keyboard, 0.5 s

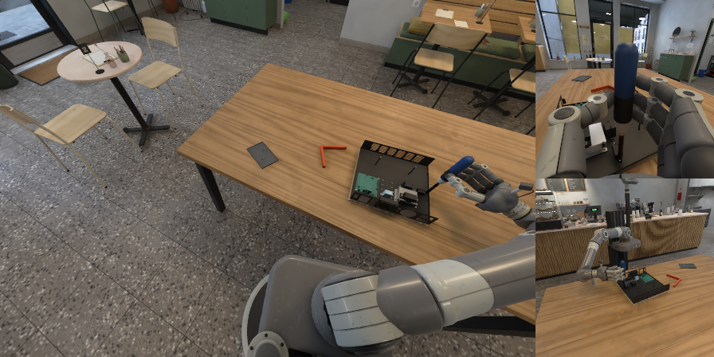R 675 604 427, -68 -4 73, 73 1 69, 26, tips 0 -27 175, 30 23 178, 0 23 178, -30 22 178. Base. Head 12 56. Camera 782, 0 83 56, 100 0 0

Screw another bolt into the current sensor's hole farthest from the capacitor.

> f5 w1 x15
